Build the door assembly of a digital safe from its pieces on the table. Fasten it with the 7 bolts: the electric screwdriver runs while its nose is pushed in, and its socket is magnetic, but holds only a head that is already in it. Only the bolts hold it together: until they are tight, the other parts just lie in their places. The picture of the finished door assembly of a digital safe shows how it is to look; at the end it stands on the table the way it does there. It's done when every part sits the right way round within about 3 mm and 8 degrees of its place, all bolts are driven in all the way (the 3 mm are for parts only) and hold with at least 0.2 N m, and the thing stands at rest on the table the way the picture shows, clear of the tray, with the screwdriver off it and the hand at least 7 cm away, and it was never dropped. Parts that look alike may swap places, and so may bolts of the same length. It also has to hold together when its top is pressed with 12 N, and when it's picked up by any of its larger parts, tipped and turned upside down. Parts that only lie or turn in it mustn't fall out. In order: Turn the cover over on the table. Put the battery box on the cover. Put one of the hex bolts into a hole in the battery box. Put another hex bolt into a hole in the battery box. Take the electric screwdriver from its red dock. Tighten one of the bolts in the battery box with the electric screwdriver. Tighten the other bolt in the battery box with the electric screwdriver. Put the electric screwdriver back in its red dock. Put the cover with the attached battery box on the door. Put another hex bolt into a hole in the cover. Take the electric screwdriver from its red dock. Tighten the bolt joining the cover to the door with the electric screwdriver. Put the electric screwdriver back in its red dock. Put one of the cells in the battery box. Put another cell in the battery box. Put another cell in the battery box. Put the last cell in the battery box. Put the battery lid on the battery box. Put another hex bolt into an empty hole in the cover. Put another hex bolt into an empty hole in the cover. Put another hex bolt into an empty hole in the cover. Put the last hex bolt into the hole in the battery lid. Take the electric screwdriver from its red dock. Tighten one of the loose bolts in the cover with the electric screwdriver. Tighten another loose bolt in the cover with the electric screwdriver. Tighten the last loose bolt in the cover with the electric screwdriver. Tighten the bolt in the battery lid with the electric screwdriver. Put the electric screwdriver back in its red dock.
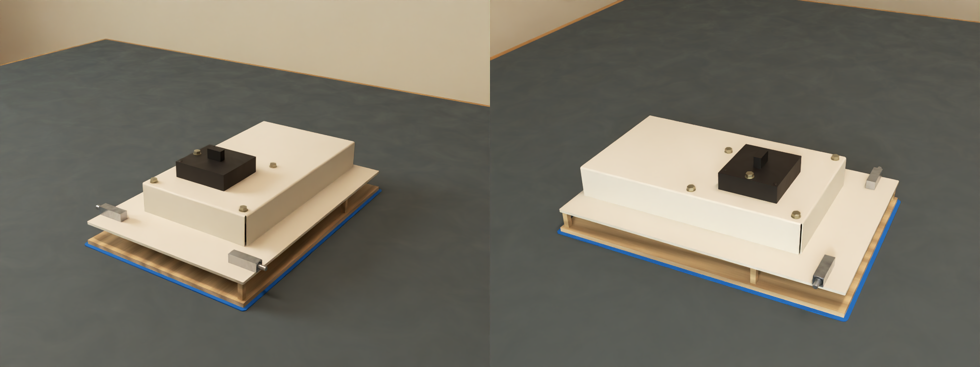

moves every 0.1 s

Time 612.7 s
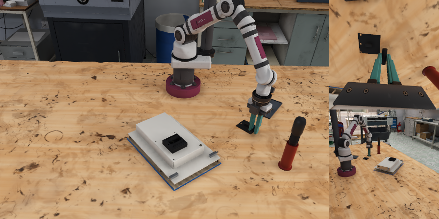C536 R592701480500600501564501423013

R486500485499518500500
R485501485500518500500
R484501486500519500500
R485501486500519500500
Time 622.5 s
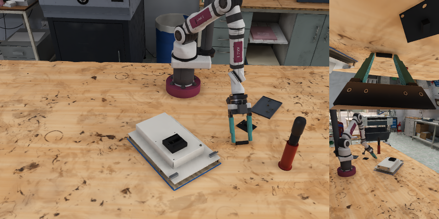C536 R580702467508581442599500514057

hold
R500500500500500500460
R500500500500500500460
R500500500500500500460
R500500500500500500460
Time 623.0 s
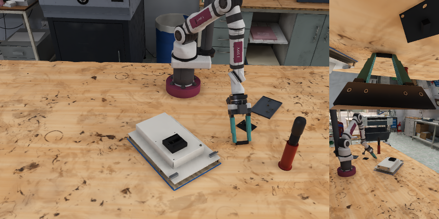C536 R580702467508581442599500514048

R500500500500500500490
R500500500500500500490
R500500500500500500490
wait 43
R500493499
R499485499
R493482496496501503500
R486482491492502508500
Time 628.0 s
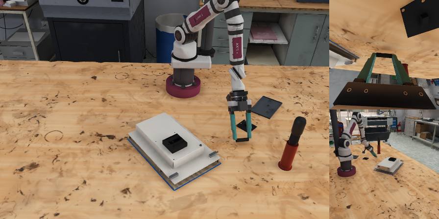C536 R579698467508581442599500514048

R480484488490504512500
R477486487490505514500
R475489488492506516500
R474490488494507517500
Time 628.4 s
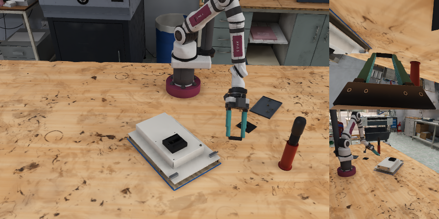C536 R569691461489571431597522507048

R473490489497507517500
R473490490500508517500
R473490491503509517500
R473491492505509516500
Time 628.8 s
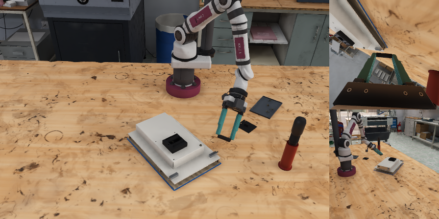C536 R558686457464566433589545497048

R474491493508508514500
R475492493511508513500
R476492492513508510500
R477492492515507508500
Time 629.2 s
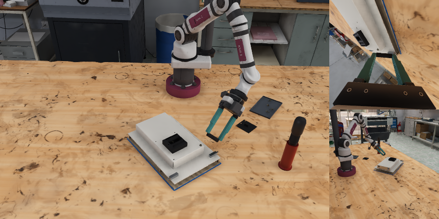C536 R548683454447566447580560495048

R478492492517505505500
R479493493517504502500
R480494493517502500500
R481493494518501498500
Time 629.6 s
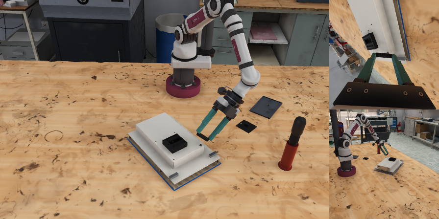C536 R538680450441575471577563506048

R483493494517500495500
R484493494516498493500
R484493494515496491500
R485494494514495490500
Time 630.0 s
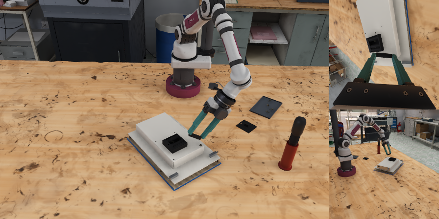C536 R531677448450586490583551523048

R486494493512494488500
R486494493510493487500
R487494494508492487500
R488495494507491486500
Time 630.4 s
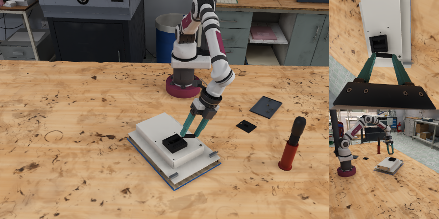C536 R526675446465594499587533536048

R488494493505491485500
R489494493504490486500
R490494493502490486500
R491496493500490487500
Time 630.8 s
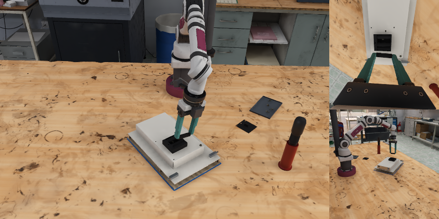C536 R520672443488599503585508551048

R493501495500493491500
R497508498500497496500
R499508499500499499500
R499504500
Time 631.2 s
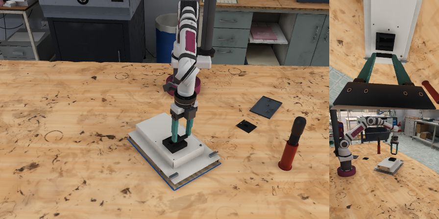C536 R519674441497600502582501557048

R500501500
R500500500500500500500
hold
hold
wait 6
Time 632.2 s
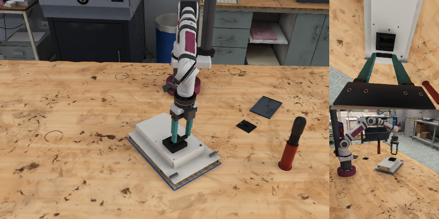C536 R518674441497600502582501557048

R499501502
R494504508
R488507515
R486508518
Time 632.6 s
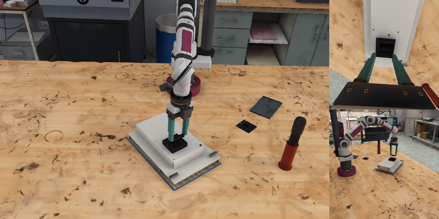C536 R515676446497600502582501557048

R487509517501499500500
R491511510
R496512504
R499509501
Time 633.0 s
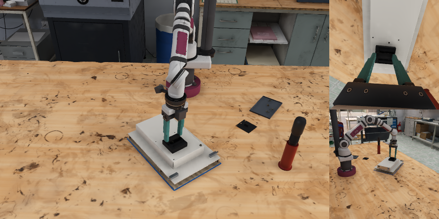C536 R512681449497600503582501558048

R500505500
R500503500
R500502500
hold
hold
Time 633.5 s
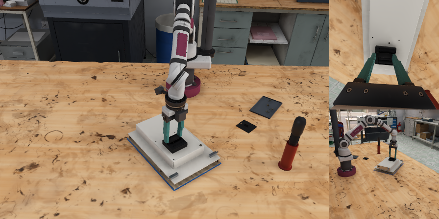C536 R512682449497600503582501558048

hold
hold
hold
R500502500
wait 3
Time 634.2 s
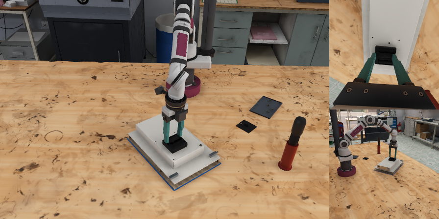C536 R512682449497600503582501558048

hold
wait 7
R501502500499500501500
R501500500497500503500
R502499501496500505500
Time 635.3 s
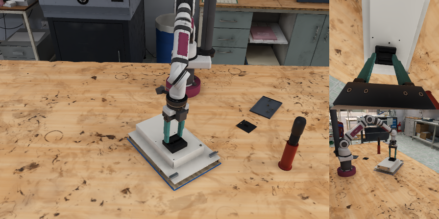C536 R512682449495600501582504557048

R502499502496500506500
R503500502
R503501501499500502500
R502500501
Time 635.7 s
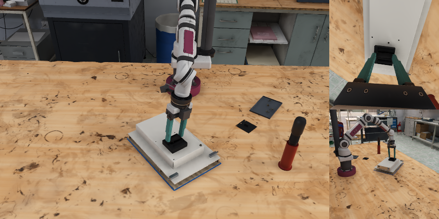C536 R513682450489599497581511557048

R502500502500500500500
R501500502501500498500
R500501500503500496500
R500502500504500495500
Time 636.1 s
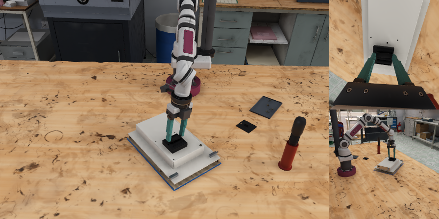C536 R514682451490599498581509557048

R500503500504500494500
R500503499503500496500
R500503500501500498500
R500503500
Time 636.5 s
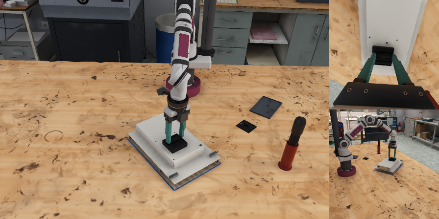C536 R514684450497600503582501557048

hold
R500501499
R500501500
hold
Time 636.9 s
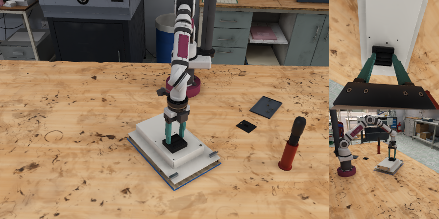C536 R514684450497600503582501557048

hold
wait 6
R500500500500500500514
R500500500500500500506
hold
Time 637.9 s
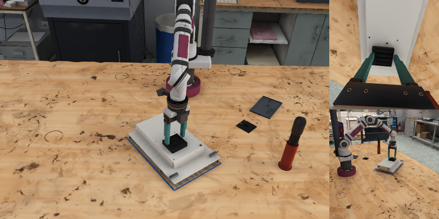C536 R514684450497600503582501557058

hold
hold
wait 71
R500496500
R500489500
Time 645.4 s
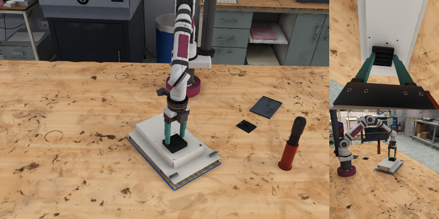C536 R514684450497600503582501557054

R507487504
R518493511500499500500
R529499517500499500470
R536505522500499500500
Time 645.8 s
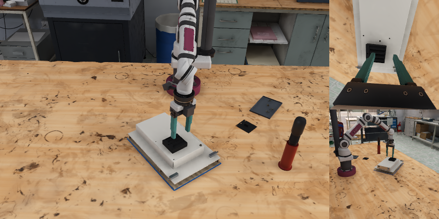C536 R521680454497600502581501558054

R539508524500498499500
R541509524
R541509524500498499500
R541510524500497499500
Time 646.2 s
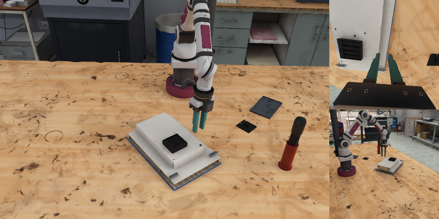C536 R538684464497600501580502560024

R541510524
R541509523501498498500
R540509523
R541510523500498499500
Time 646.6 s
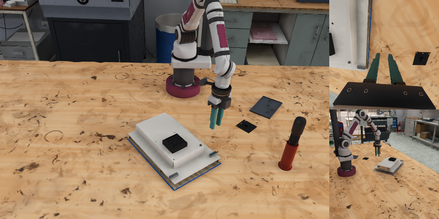C536 R553687473498600501578501563024

R540511522500498499500
R540510522500498498500
R541509522500498498500
R541509522500498498500
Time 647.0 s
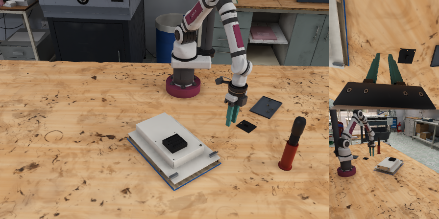C536 R573692483498600500576502565024

R539508522
R535508520500498499500
R529507517
R519505512
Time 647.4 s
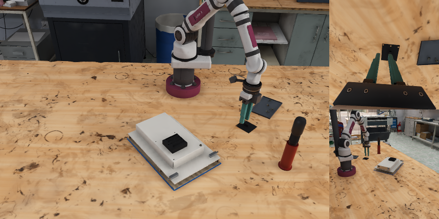C536 R587695492499600499574502567024

R511503506501499498500
R506502502
hold
R501500500500500500500
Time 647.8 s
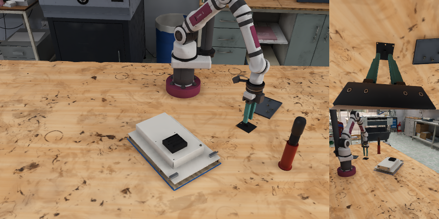C536 R591696493500600500574500567024

hold
hold
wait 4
R500504500
R500511500500500500493
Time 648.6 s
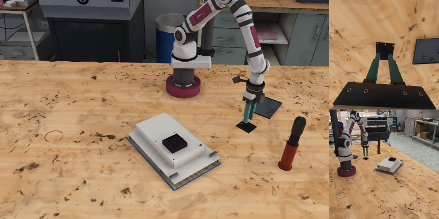C536 R591697493500600500574500567024

R501514501
R501513501
R500510501
R500508500
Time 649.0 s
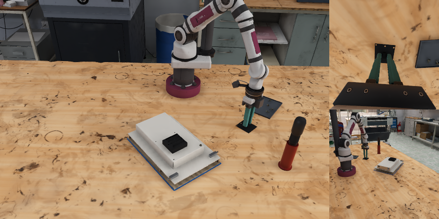C536 R591702494500600500574500567017

R500506500
R500504500
hold
hold
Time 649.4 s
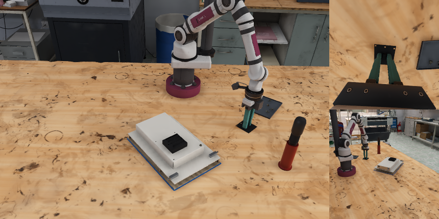C536 R591704494500600500574500567017

R500500500500499500483
hold
R500500500500500500500
hold
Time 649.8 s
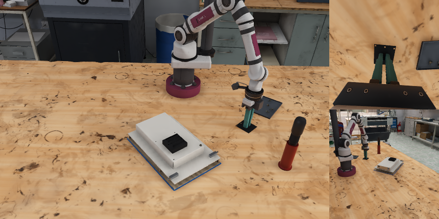C536 R591704494500600500573500568007

hold
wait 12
R500494500
R500486500
R494483497500497500500
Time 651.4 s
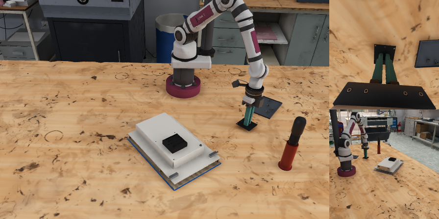C536 R591700494500600499573500568007

R486484491500492500500
R477487486500488500500
R470490483500485501500
R467491481500483501500
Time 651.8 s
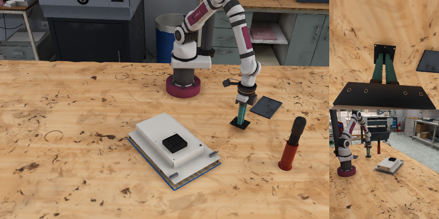C536 R580695488501600500559500581007

R467491481500483501500
R468491481499483501500
R469491480499482501500
R468491480499482501500
